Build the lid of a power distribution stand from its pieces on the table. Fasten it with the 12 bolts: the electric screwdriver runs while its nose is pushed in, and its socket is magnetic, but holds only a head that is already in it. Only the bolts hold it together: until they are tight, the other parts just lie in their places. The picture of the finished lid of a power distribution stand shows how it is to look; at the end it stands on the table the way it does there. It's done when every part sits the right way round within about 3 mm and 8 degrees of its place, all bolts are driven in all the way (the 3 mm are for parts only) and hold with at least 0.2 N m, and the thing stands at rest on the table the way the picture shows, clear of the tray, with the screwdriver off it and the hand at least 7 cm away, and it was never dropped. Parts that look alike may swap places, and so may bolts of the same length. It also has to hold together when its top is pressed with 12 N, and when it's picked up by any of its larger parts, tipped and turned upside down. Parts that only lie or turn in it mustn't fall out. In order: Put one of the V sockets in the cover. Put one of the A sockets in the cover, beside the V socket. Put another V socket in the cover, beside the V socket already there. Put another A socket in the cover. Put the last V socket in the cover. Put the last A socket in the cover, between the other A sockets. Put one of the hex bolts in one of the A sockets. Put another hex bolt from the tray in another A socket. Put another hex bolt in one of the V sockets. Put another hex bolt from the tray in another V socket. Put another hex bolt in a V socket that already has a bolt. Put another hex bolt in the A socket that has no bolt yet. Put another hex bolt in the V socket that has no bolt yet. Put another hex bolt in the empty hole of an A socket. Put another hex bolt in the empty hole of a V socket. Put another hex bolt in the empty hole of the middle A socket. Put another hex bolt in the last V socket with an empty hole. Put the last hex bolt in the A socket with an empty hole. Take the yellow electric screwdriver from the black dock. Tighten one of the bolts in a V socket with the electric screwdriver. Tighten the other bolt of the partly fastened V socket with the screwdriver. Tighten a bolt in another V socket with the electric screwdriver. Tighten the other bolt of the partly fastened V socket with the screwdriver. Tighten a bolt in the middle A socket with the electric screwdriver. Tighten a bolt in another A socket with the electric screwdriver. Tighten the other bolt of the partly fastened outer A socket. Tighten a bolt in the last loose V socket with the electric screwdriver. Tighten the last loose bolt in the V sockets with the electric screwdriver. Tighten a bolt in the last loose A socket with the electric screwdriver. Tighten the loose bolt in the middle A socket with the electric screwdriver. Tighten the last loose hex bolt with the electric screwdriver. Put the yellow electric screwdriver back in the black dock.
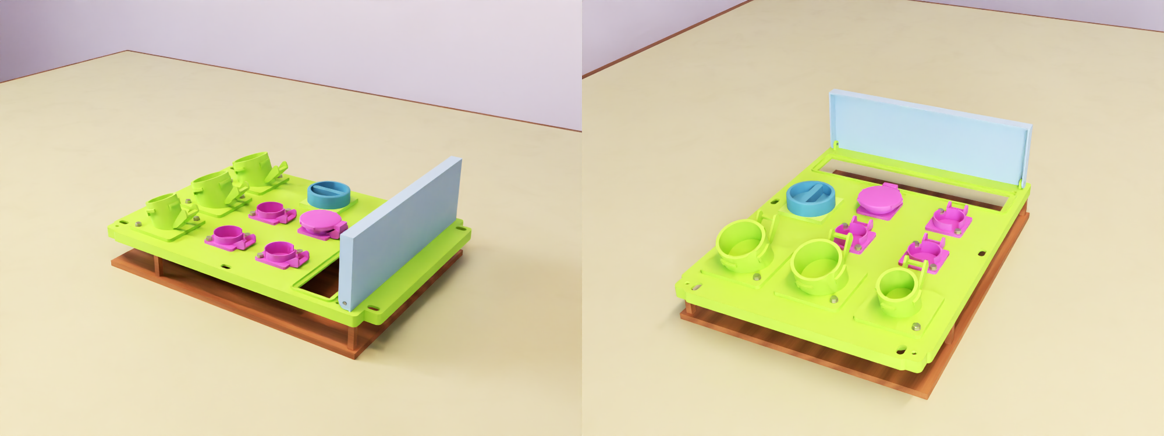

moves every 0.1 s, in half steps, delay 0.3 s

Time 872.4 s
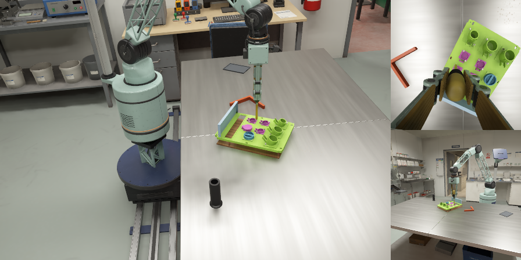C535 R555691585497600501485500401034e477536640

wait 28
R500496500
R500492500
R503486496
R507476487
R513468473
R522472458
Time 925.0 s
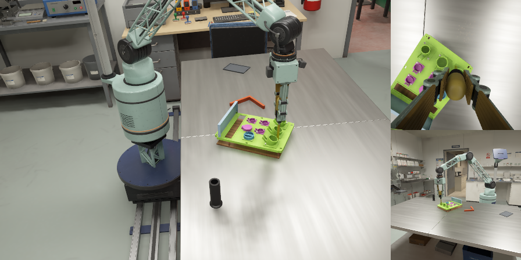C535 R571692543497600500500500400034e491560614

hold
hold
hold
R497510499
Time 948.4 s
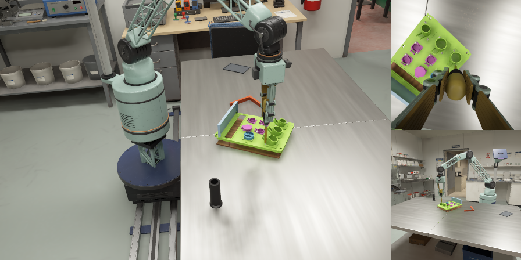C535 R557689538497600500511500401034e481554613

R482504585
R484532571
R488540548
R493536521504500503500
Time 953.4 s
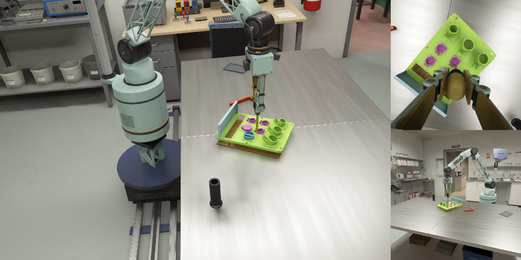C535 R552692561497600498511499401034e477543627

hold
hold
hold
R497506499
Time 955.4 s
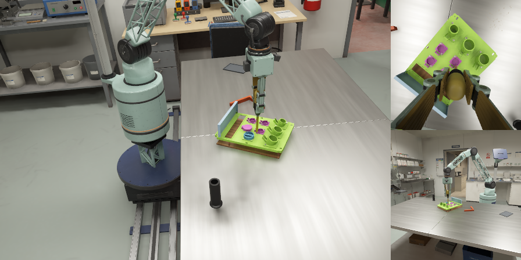C535 R552693561497600500511500401034e478544626

R500510500
hold
R500508500
hold
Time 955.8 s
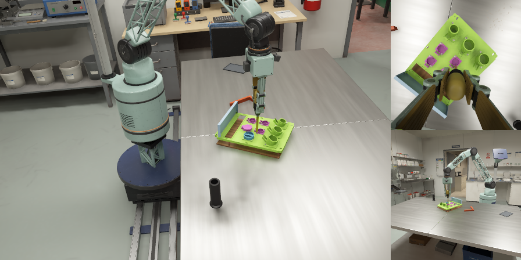C535 R552693561497600500511500401034e478544626

hold
hold
hold
hold
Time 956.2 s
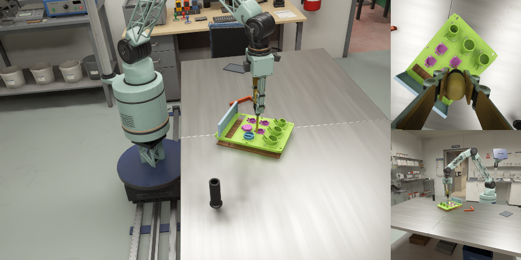C535 R552693561497600500511500401034e478544626

hold
hold
hold
hold
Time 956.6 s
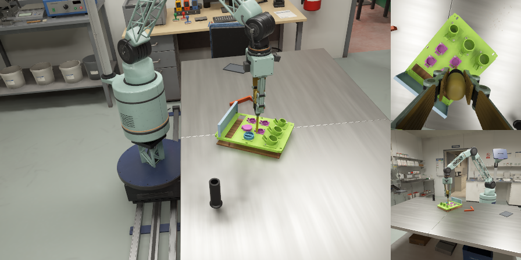C535 R552693561497600500511500401034e478544626

hold
hold
hold
hold
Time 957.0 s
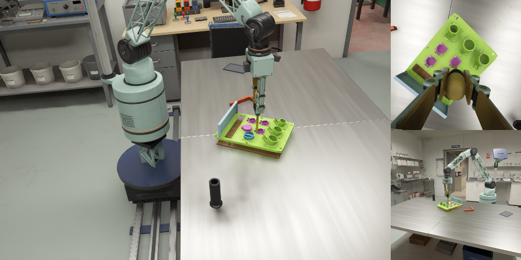C535 R552693561497600500511500401034e478544626

hold
hold
hold
hold
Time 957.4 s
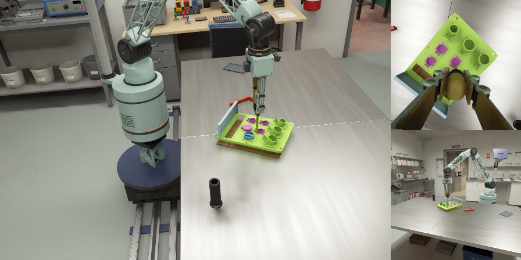C535 R552693561497600500511500401034e478544626

hold
hold
hold
hold
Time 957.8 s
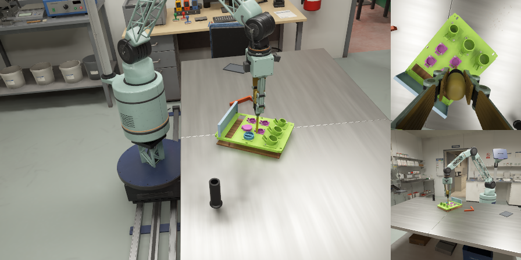C535 R552693561497600500511500401034e478544626

hold
hold
hold
hold
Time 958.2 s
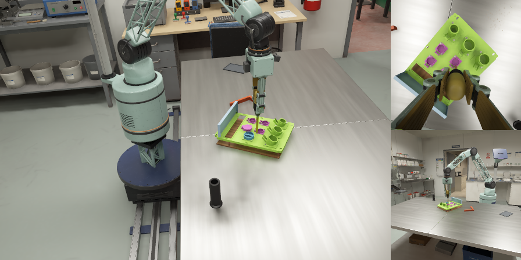C535 R552693561497600500511500401034e478544626

R500504500
R499500498
R500498500500496500500
R500498500500492500500
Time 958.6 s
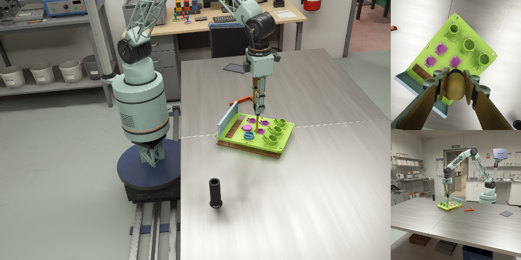C535 R552693561497600500511500401034e478544626

R500498500500490500500
R500496500
R500492500
R500490500
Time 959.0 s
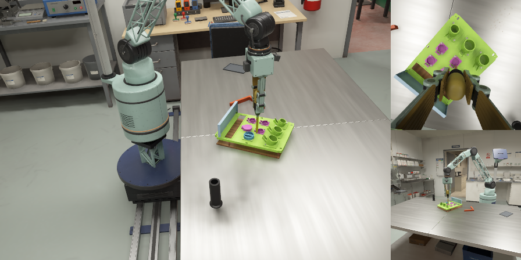C535 R552693561497600500514500401034e478544626

R502488499
hold
hold
hold
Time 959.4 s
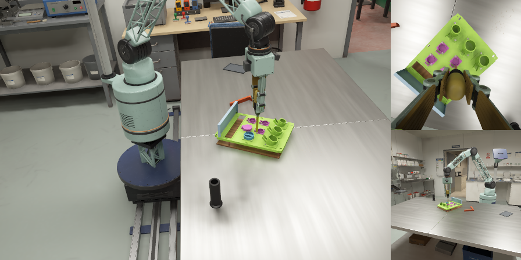C535 R552692561497600500516500401034e477543626

hold
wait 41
R500492500
R503486501
R514472506
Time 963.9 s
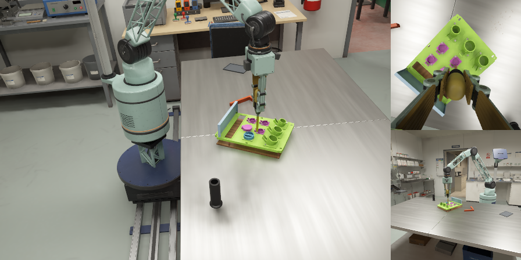C535 R552691561497600500516500401034e477543626

R528468511
R540472518
R543488519
R529506513
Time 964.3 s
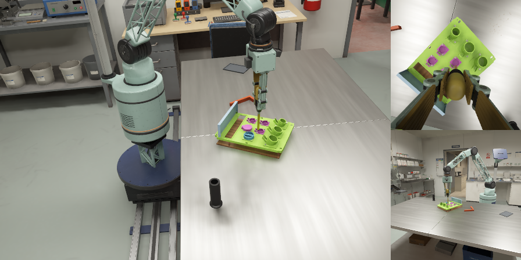C535 R554688561497600500516500401034e477543627

R509518504
R499518498
R497512499
R498508501
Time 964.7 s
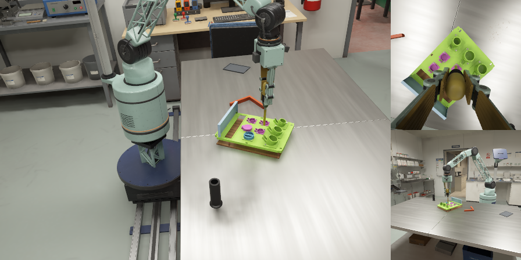C535 R561687565496600500516500401034e481544629

R500508500
R500504500
R501502502
R499502503
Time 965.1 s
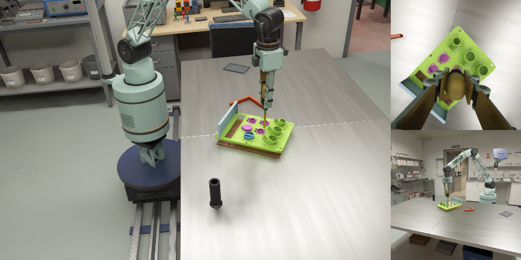C535 R561690564497600500516501401034e482545628

R500502500
R499502498
hold
R499500498
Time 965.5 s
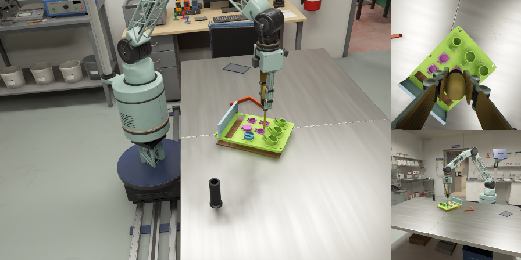C535 R561691565497600500516500401034e482545628

R501500497
R501500497
hold
R499500498
